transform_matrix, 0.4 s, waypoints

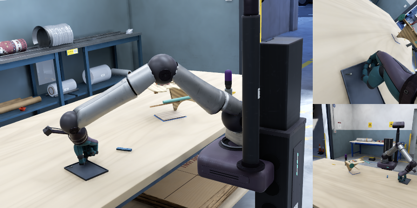R 517 352 1, 0 0 -100, 50 -86 0, 0, tips 17 39 106, 19 52 108, 7 44 67, -10 40 60, -21 40 54. Base. Camera -556 1250 622, 60 -75 -28, -79 -60 -6
matrix: 0.865 0.502 -0.004 0.517 0.502 -0.865 -0.005 0.352 -0.006 0.002 -1.000 0.001; gripper: 0.000; thumb: 0.017 0.039 0.106; index: 0.019 0.052 0.108; middle: 0.007 0.044 0.067; ring: -0.010 0.040 0.060; little: -0.021 0.040 0.054
base: 0.000 0.000 0.000

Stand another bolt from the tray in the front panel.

matrix: 0.865 0.502 -0.004 0.516 0.502 -0.865 -0.003 0.354 -0.005 0.000 -1.000 0.024; thumb: 0.020 0.055 0.096; index: 0.022 0.037 0.097; middle: 0.007 0.045 0.063; ring: -0.010 0.041 0.057; little: -0.021 0.040 0.051
